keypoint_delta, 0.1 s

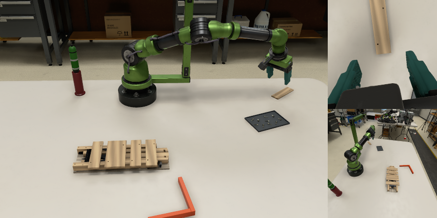R 494 615 1162, 28 93 25, 67 0 -74, 70. Camera 723, 0 56 83, 100 0 0

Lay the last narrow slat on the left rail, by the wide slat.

R505530506515498490493498510
